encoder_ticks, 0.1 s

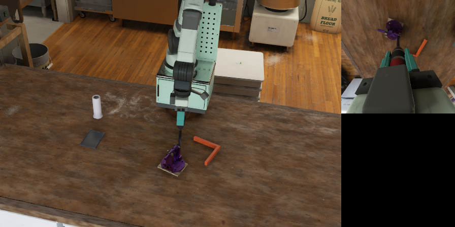R joints -26 26 -17 117 11 39 83, 410 59 242, 1 -1 -100, -99 -16 -1, 37. Camera 1693 292 1228, -79 -17 -59, -23 97 3
1749,2342,1856,3377,2170,2490,2993,37

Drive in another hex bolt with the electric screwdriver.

1748,2348,1858,3384,2172,2471,2992,0
